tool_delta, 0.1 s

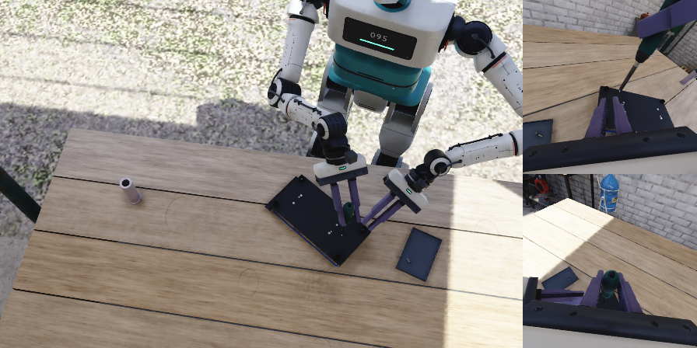R 181 1381 565, 19 70 -69, -97 1 -25, 31. L 254 1518 606, -69 56 -46, -72 -43 55, 15. Base. Camera 1661, -3 89 45, 100 4 0

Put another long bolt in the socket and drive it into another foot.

R510508514506501494490 L520483502506482481495 B500500500
